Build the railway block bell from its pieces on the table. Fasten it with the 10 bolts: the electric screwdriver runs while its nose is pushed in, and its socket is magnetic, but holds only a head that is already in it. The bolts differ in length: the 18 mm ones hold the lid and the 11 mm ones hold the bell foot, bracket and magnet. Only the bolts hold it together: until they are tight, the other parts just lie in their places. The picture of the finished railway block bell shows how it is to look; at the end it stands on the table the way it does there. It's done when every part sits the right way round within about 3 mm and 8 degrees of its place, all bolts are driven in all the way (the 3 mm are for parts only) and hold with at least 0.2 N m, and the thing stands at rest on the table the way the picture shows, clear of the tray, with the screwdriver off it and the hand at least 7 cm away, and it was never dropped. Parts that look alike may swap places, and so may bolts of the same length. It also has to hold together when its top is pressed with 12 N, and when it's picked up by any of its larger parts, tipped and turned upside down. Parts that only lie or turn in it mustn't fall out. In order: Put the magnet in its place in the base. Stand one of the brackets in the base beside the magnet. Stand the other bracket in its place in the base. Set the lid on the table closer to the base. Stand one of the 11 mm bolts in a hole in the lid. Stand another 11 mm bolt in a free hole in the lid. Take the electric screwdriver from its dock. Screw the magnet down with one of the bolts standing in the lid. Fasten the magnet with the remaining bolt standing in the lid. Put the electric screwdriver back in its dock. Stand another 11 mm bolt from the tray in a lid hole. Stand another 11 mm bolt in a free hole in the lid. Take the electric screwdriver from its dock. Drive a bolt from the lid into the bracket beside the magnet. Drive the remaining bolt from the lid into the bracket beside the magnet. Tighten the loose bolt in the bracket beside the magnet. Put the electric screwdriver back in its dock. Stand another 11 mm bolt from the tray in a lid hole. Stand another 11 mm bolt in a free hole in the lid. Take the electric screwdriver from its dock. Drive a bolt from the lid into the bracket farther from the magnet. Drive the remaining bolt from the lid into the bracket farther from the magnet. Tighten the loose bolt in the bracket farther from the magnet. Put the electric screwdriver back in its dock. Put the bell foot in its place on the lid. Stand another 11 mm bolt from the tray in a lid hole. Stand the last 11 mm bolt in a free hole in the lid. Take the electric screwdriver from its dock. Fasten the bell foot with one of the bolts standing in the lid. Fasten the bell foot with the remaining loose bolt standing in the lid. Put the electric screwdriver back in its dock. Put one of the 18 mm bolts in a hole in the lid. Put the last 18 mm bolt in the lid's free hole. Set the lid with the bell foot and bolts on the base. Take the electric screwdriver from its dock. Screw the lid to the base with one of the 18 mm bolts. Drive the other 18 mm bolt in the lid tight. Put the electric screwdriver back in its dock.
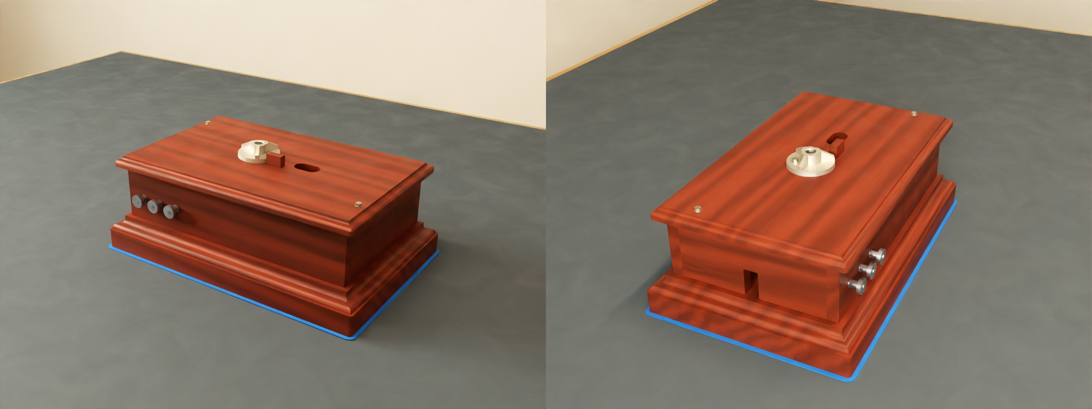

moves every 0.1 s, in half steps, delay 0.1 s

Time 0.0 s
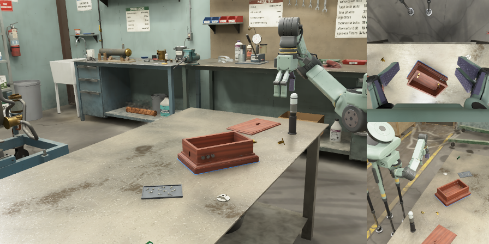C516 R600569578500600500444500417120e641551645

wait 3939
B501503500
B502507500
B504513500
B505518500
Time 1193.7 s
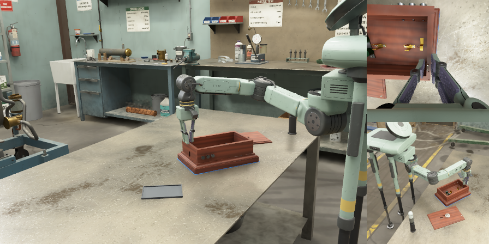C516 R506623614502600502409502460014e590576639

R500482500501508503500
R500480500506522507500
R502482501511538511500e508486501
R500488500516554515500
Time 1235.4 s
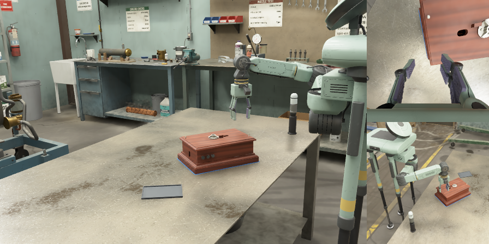C516 R570606647499600500402499480060e656565643

R583480568501526498500
R584482567500528500500e558482467
R584482567500528500500
R585482567501528498500
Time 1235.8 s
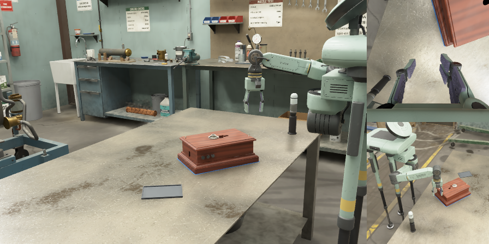C516 R590601664499600500400499504057e673563635

R585482567501528498500
R584480567501526498506
R582480566501526498500
R582482566501526498500
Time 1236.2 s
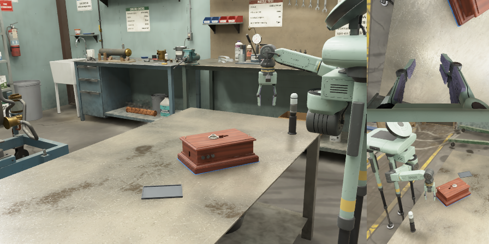C516 R606598677500600500402500521060e679563631

R582482564500526500496e517488485
R584482565503528499500
R584482567503528499500
R582480566501526498500
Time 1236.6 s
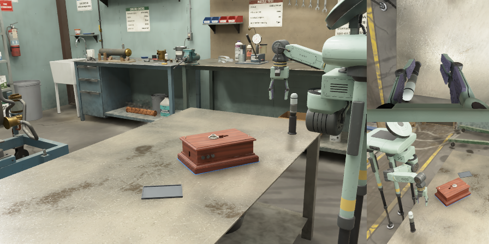C516 R627593693499600500410500543060e683561628

R583480568501526498500
R577482562503524499500
R567486554503522499500
R552490542501518498500
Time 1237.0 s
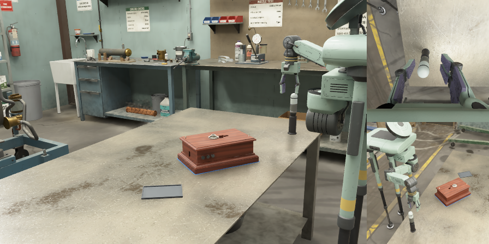C516 R642589705499600500418500557060e680559629

R532496527501512498500
R514502514
R504504506
R501504503
